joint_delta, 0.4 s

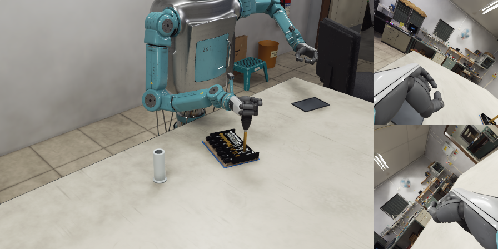R joints 15 16 -18 111 -46 -34 149, 607 -207 210, 86 50 6, 50 -87 2, 0, tips 36 63 103, 20 35 72, 6 34 71. L joints -68 74 46 127 30 10 115, 419 304 200, 32 -90 -30, -94 -34 2, 3, tips 17 -34 107, 18 -60 108, 7 -43 74. Torso joints 260. Base. Camera 1350 -1232 823, -65 58 -48, 67 75 0

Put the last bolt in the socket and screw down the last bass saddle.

R501499501504502499499500t498503499i503510484m500510486 L497501503499499502502501t500500500i499500500m500500500
